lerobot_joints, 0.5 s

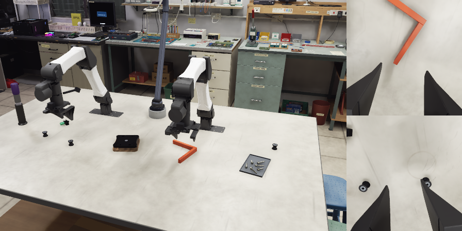R joints -3 24 77 81 89 0, 387 -317 112, -4 1 -100, 7 100 1, 56. L joints 1 26 75 80 89 3, 397 293 109, -3 -1 -100, -4 100 -1, 75. Camera 1578 656 777, -86 -30 -41, -33 94 -1
{"right_j1.pos": -3.3, "right_j2.pos": 24.5, "right_j3.pos": 77.2, "right_j4.pos": 80.8, "right_j5.pos": 89.5, "right_j6.pos": 0.4, "right_grip.pos": 75, "left_j1.pos": 0.6, "left_j2.pos": 26.3, "left_j3.pos": 75.0, "left_j4.pos": 80.4, "left_j5.pos": 89.4, "left_j6.pos": 2.9, "left_grip.pos": 100}

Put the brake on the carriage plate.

{"right_j1.pos": -20.9, "right_j2.pos": 12.1, "right_j3.pos": 96.1, "right_j4.pos": 72.7, "right_j5.pos": 89.7, "right_j6.pos": -0.2, "right_grip.pos": 75, "left_j1.pos": 0.6, "left_j2.pos": 26.3, "left_j3.pos": 75.0, "left_j4.pos": 80.4, "left_j5.pos": 89.4, "left_j6.pos": 2.9, "left_grip.pos": 100}
